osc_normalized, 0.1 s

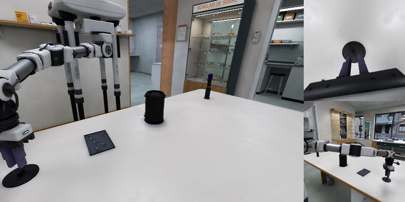R 729 -490 50, 0 0 -100, -68 -73 0, 20. Base. Camera 1240 -410 377, -71 62 -34, 65 76 3

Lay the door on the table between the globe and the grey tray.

[0.002, 0.007, -0.041, 0.000, 0.000, 0.000, 0.63, 0.000, 0.000, 0.000]
